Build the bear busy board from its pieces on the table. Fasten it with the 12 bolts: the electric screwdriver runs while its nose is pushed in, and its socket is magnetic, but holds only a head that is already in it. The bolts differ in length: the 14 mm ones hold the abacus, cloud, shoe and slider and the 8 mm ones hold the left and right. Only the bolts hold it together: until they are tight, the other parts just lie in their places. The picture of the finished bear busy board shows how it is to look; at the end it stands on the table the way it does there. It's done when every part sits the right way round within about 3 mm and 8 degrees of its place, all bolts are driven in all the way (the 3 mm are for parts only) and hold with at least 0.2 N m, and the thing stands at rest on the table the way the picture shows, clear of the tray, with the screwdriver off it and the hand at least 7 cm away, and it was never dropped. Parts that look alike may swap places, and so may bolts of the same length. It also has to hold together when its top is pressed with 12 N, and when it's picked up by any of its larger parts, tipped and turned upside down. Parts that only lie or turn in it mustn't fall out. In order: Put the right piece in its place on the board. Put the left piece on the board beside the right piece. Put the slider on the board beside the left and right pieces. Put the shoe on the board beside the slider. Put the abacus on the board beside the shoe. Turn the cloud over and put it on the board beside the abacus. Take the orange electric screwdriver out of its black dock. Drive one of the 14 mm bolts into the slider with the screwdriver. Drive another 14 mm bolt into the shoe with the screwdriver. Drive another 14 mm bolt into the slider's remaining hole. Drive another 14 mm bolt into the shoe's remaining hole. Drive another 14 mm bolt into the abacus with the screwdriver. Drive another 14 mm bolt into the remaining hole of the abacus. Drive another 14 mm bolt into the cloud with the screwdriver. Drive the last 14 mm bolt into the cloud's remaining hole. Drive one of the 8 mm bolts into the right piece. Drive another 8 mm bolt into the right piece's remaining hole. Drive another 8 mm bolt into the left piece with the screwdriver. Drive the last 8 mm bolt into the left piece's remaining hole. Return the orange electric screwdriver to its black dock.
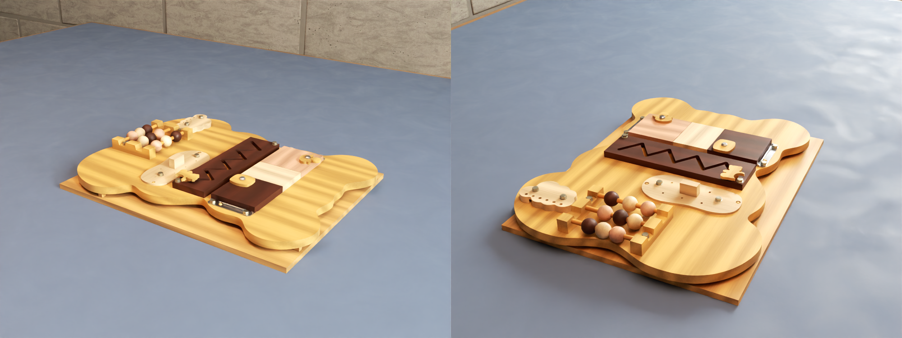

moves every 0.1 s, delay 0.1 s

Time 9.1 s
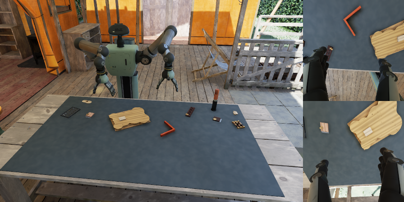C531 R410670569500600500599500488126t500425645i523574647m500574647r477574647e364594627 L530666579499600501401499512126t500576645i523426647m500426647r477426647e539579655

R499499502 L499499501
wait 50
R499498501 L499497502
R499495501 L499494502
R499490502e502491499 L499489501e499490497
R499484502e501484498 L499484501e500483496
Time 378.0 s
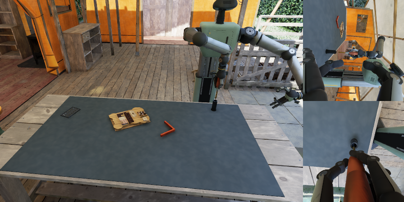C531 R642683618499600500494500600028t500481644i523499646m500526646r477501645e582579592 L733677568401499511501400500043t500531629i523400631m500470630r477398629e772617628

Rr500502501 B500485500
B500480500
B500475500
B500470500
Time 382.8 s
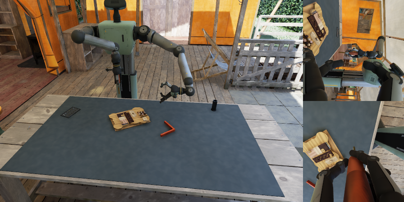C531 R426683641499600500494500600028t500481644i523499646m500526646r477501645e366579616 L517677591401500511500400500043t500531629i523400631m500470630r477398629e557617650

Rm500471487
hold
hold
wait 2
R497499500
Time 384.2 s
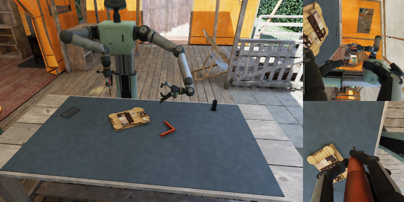C531 R401686633500600501503499600028t500481644i523500646m500526646r477502645e338579620 L517677591401500511500400500043t500531629i523400631m500470630r477398629e557617650

R455503486500505500500
R456503486500505500500
R454502485500505500500e458498525
R454501484500505500500 Le500502499
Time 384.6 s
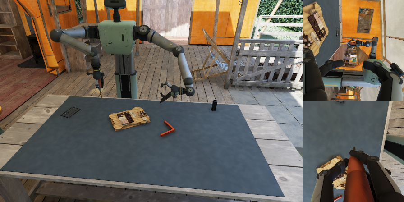C531 R382688627501600501511499599028t500481644i523500646m500526646r477502645e318579631 L517677591401499511500400500043t500531629i523400631m500470630r477398629e556617650

R454503484500505500500e466499527
R455503486500505500500
R455503487500505500500t500527486m500469487r500501501e470507529
R453505488500505500500
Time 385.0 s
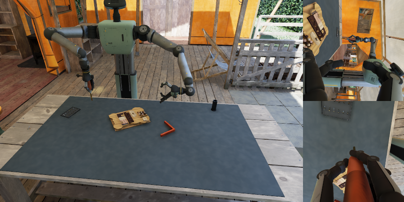C531 R362690620501600501519498598028t500481644i523500646m500526646r477502645e302580644 L517677591401500511500400500043t500531629i523400631m500470630r477398629e556617650

R450503485500505500500
R449501484500505500500i500499500
R452501486500505500500r500500501e483510524
R454502486500505501500
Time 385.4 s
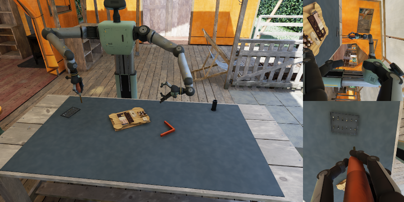C531 R340691613502600502526498597027t500481644i523500646m500526646r477502646e292583657 L517677591401500511500400500043t500531629i523400631m500470630r477398629e556617650

R455506486500505501500
R461509487500504500500
R471510491500503500500
R480510494500503500500
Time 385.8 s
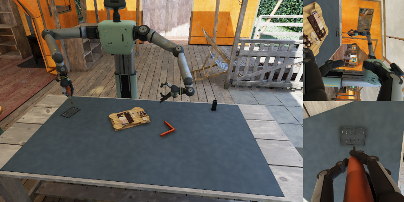C531 R323696607502600502532497595027t500481644i523500646m500526646r477502646e290586661 L517677591401500511500400500043t500531629i523400631m500470630r477398629e556617650

R487510497
R494509499
R499506499
R500503500
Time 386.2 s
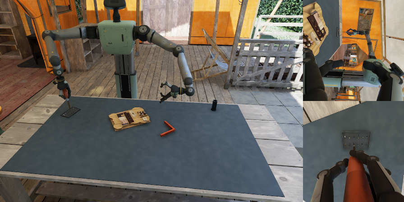C531 R320700606502600502533497594027t500481644i523500646m500526646r477502646e290588660 L517677591401500511500400500043t500531629i523400631m500470630r477398629e556617650

hold
hold
Rr500500499
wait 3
Rr500500501
hold
R500498501
Rr500499500
hold
hold
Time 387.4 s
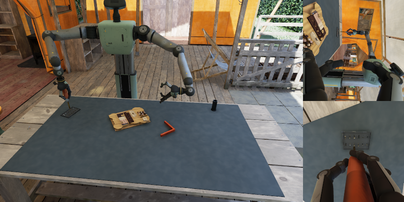C531 R320701606502600502533497594027t500481644i523499646m500526646r477501645e290588660 L517677591401500511500400500043t500531629i523400631m500470630r477398629e556617650

hold
hold
hold
hold
hold
hold
hold
hold
hold
hold
hold
hold
hold
hold
hold
hold
hold
hold
hold
hold
Rr500499499
hold
hold
Rr500499500
hold
Rt500526487
hold
hold
hold
hold
hold
hold
hold
hold
hold
hold
hold
hold
hold
hold
hold
hold
hold
hold
hold
hold
hold
hold
hold
hold
hold
hold
hold
hold
Rr500498499
hold
hold
hold
Rr500499500
hold
hold
hold
hold
Rr500498499
hold
hold
hold
hold
hold
hold
hold
hold
hold
hold
hold
hold
Rm500470487
hold
hold
hold
hold
hold
hold
hold
hold
hold
hold
hold
hold
hold
hold
hold
hold
hold
hold
hold
hold
hold
Rt500525488
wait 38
R500498501500501500500
R500499500500505500500
R500499499500510500500
R499499498500519501500
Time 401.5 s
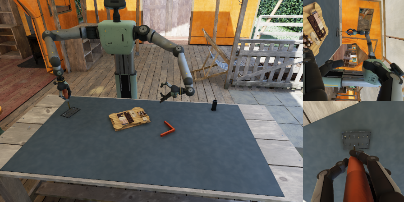C531 R320701605502600502541497591027t500481644i523499646m500526646r477501645e290589660 L517677591401500511500400500043t500531629i523400631m500470630r477398629e556617650

R498499497500528501500
R498499496499535501500
R497498496499540501500
R497498495499546500500
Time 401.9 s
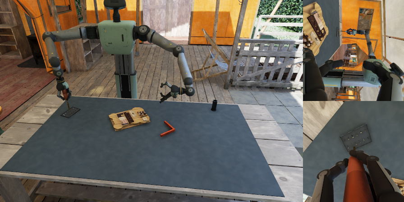C531 R319701603501600501581499559027t500481644i523499646m500526646r477501645e290591660 L517677591401500511500400500043t500531629i523400631m500470630r477398629e556617650

R498499495500548500500e502504496
R498500495500545500500
R498501494499540500500
R498504496500533500500
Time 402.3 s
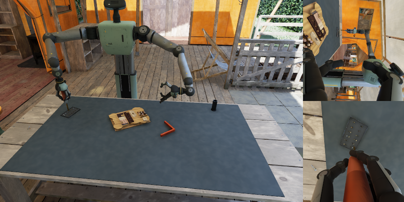C531 R318702600501600499600499495027t500481644i523499646m500526646r477501645e290593660 L517677591401500511500400500043t500531629i523400631m500470630r477398629e557617650

R499507498500525500500
R500508499499517500500
R500508500499510500500
R499507501500504500500
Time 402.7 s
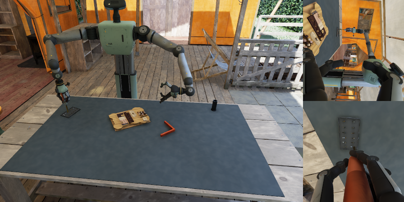C531 R318706599501600499594499467027t500481644i523499646m500526646r477501645e291596659 L517677591401500511500400500043t500531629i523400631m500470630r477398629e557617650

R499504501
hold
hold
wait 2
R500499501
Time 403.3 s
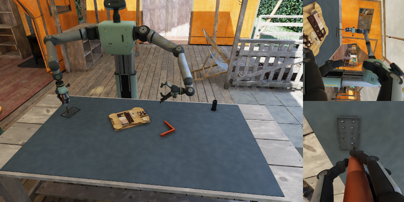C531 R317707599501600499594499467027t500481644i523499646m500526646r477501645e292597659 L517677591401500511500400500043t500531629i523400631m500470630r477398629e557617650

hold
hold
hold
hold
hold
hold
hold
hold
hold
Ri500499499
hold
hold
Ri500499500
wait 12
R500499502
R501501504
R502503507e501499498
R502506508
R502507507
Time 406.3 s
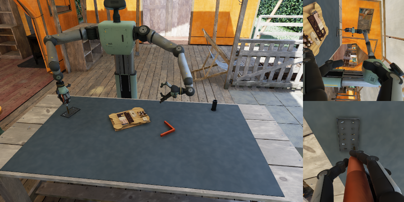C531 R318709601501600499594499467027t500481644i523499646m500526646r477501645e291597659 L517677591401500511500400500043t500531629i523400631m500470630r477398629e556617650

R501507506
R500504502
R500502501
R501501501
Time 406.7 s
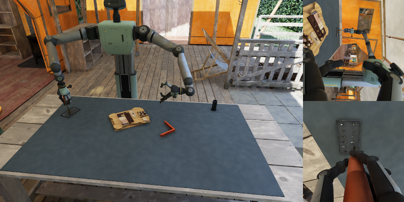C531 R318712602501600499594499467027t500481644i523499646m500526646r477501645e292598659 L517677591401500511500400500043t500531629i523400631m500470630r477398629e556617650

hold
hold
hold
hold
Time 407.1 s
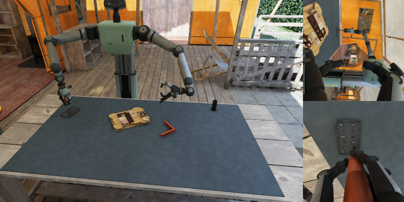C531 R319712602501600499594499467027t500481644i523499646m500526646r477501645e292599659 L517677591401500511500400500043t500531629i523400631m500470630r477398629e556617650

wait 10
R499499501
hold
hold
hold
hold
hold
hold
hold
hold
R500500501500495501500
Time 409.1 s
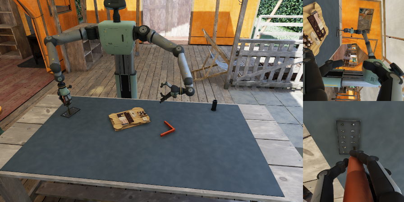C531 R319713602501600499594499467027t500482644i523499646m500526646r477501645e292599659 L517677591401500511500400500043t500531629i523400631m500470630r477398629e556617650

R500500500500489501500t500524489
R501500500500480500500
R501500500500472500500
R501500499499467500500
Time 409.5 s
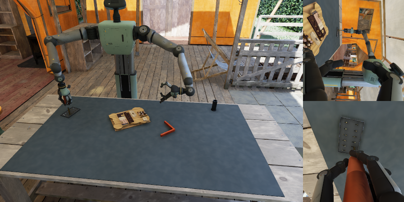C531 R319713602500600499600500495027t500481644i523499646m500526646r477501645e292598658 L517677591401500511500400500043t500531629i523400631m500470630r477398629e556617650

R501499499500464500500e504494493
R501499499500463500500
R502500499500463500500
R502500500500463500500
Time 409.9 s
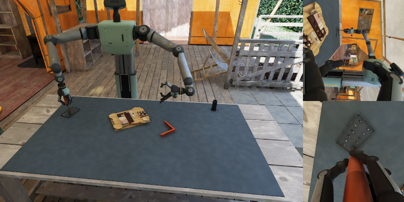C531 R320713601501600500587499549027t500481644i523499646m500526646r477501645e293596656 L517677591401500511500400500043t500531629i523400631m500470630r477398629e556617650

R502500500500463500500
R502500499500463500500
R503500499500463499500
R503500500500463499500
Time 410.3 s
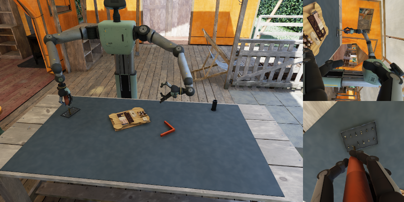C531 R321713600501600500547499588027t500481644i523499646m500526646r477501645e295594653 L517677591401500511500400500043t500531629i523400631m500470630r477398629e556617650

R502500501499463500500e501505499
R502500501499463500500
R501500502500463500500
R502500501500463500500e504501494
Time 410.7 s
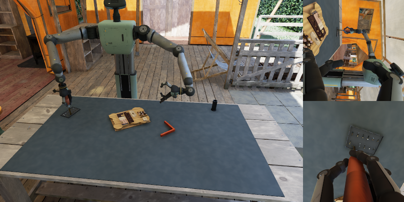C531 R322713600501600501492499600027t500481644i523499646m500526646r477501645e295594653 L517677591401500511500400500043t500531629i523400631m500470630r477398629e556617650

R502500500500464500500e503504496
R501500498500470500500
R499499495500476500500
R498499493500484500500
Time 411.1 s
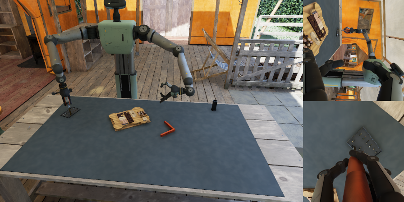C531 R323713599500600502448499585027t500482644i523499646m500526645r477501645e296595651 L517677591401500511500400500043t500531629i523400631m500470630r477398629e556617650

R498499491499493500500
R500499490499502500500
R501499490500507500500
R503499493500508500500t500525488r500498499
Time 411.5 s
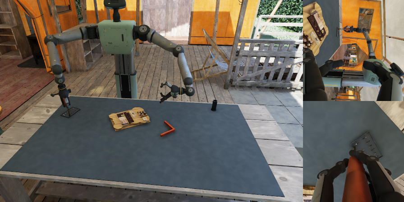C531 R322713595500600502447499585027t500482644i523499646m500526645r477501645e299595648 L517677591401500511500400500043t500531629i523400631m500470630r477398629e556617650

R504499496499508500500
R504499499499506499500
R503499501499504499500m500469488
R502499501r500497499
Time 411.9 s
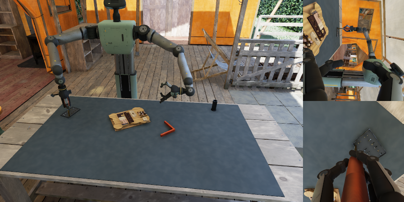C531 R324713594500600501455499589027t500482644i523499646m500527645r477501645e299596647 L517677591401500511500400500043t500531629i523400631m500470630r477398629e556617650

hold
hold
hold
hold
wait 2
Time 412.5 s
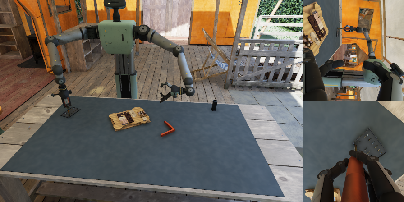C531 R324713594500600501455499589027t500482644i523499646m500527645r477501646e300596647 L517677591401500511500400500043t500531629i523400631m500470630r477398629e556617650

hold
R500499501500498499500
R500498501500494499500
R500498501499490499500
R499497502499487499500
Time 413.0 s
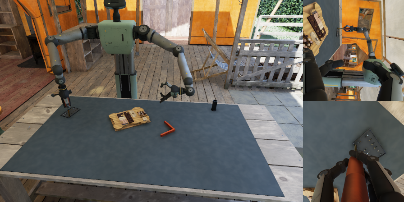C531 R324713594500600502448499585027t500482644i523499646m500527645r477501646e300595647 L517677591401500511500400500043t500531629i523400631m500470630r477398629e556617650

R499495503499487500500
R500493503499489500500
R500491505500493500500
R500489507500496500500t500524489
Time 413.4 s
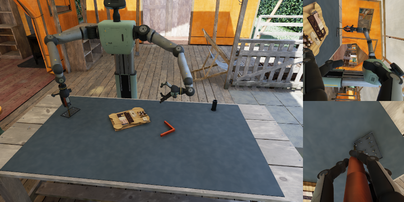C531 R324710594500600501435499576027t500482644i523499646m500527645r477501646e299593648 L517677591401500511500400500043t500531629i523400631m500470630r477398629e556617650

R500490507
R501492506
R501495505
hold
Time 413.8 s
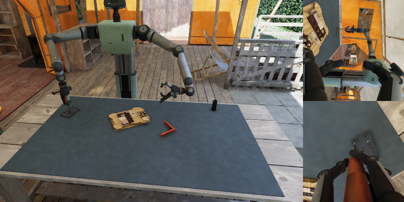C531 R325707597500600501433499575027t500482644i523499646m500527645r477501646e297592650 L517677591401500511500400500043t500531629i523400631m500470630r477398629e556617650

hold
hold
hold
hold
hold
Rr500496498
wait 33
R500498502500501500500
R500498503499506500500
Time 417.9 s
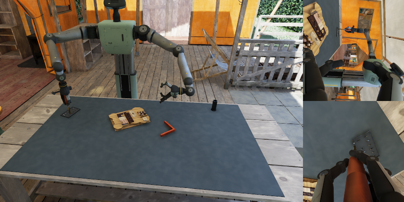C531 R325707597500600501434499575027t500482644i523499646m500527645r477501646e297592650 L517677591401500511500400500043t500531629i523400631m500470630r477398629e556617650

R500497505497512500500
R501496507495522500500
R501496508494531499500
R501496509492539498500
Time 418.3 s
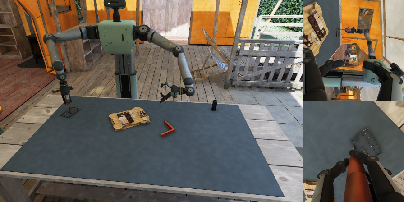C531 R325707599500600496455504589027t500482644i523499646m500527645r477501646e293593656 L517677591401500511500400500043t500531629i523400631m500470630r477398629e556617650

R501496510490544497500e487503522
R500496512490545495500
R500495512491543494500
R501496512490544492500
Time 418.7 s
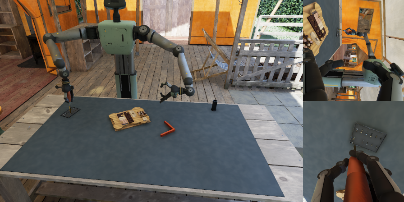C531 R325705603498598482519518597027t500482644i523499646m500527645r477501646e287595667 L517677591401500511500400500043t500531629i523400631m500470630r477398629e556617650

R501498512489545491500
R501499512490544489500e493504521
R501499511490542488500
R500500512489543486500
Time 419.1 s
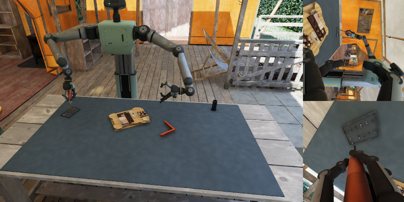C531 R326705607495595469577523559027t500482644i523499646m500527645r477501646e284597677 L517677591401500511500400500043t500531629i523400631m500470630r477398629e556617650

R500500513488543485500
R501500513488542483500
R501502512488539482500
R501503512488539481500
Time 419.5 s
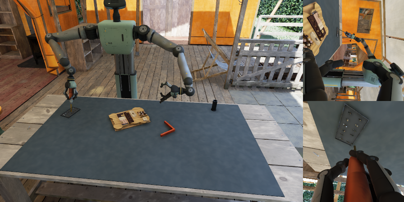C531 R326706612493590456600506497027t500482644i523499646m500527645r477501645e281599688 L517677591401500511500400500043t500531629i523400631m500470630r477398629e556617650

R501503512487540479500e498502515
R500504513487540476500
R500505513486539475500
R499506513487536476500
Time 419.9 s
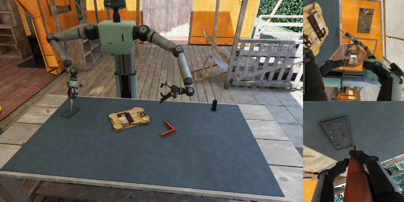C531 R326708616491582444576470443027t500482644i523499646m500527645r477501645e281601695 L517677591401500511500400500043t500531629i523400631m500470630r477398629e556617650

R500507512487534475500
R501508511486534473500
R502508511485534471500
R501507511485532470500
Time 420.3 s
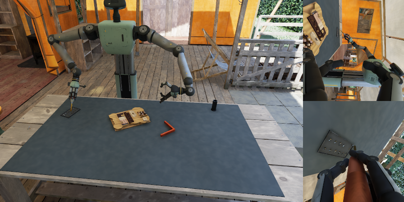C531 R327711621489574434519436425027t500482644i523499646m500527645r477501645e282607695 L517677591401500511500400500043t500531629i523400631m500470630r477398629e556617650

R500508511486530470500
R500509511485530469500e509525491
R501510511484530467500
R501511510485528467500
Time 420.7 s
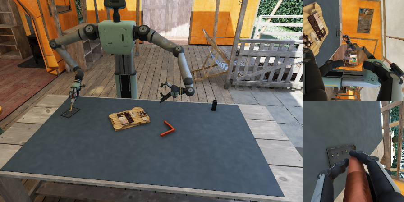C531 R327715625488563424454428448027t500482644i523499646m500527645r477501645e285617693 L517677591401500511500400500043t500531629i523400631m500470630r477398629e556617650

R500512510486526467500r500497499
R501512510485524466500e512529508
R501513511485523465500e514530516
R500513510488519471500e513526518
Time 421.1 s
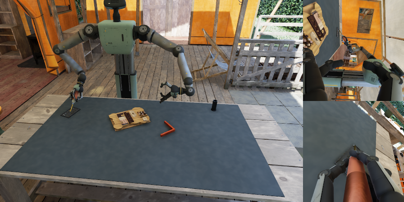C531 R327721629486552416410458489027t500482644i523499646m500527645r477501646e290630696 L517677591401500511500400500043t500531629i523400631m500470630r477398629e556617650

R500512507491513479500e511520516
R500510504495507488500
R500507502498503495500e505508507
R500503500
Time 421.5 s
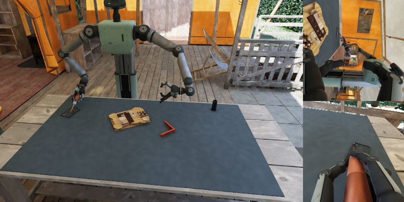C531 R327726631485546412402484508027t500482644i523499646m500527645r477501646e294636701 L517677591401500511500400500043t500531629i523400631m500470630r477398629e556617650

R500501502
hold
hold
hold
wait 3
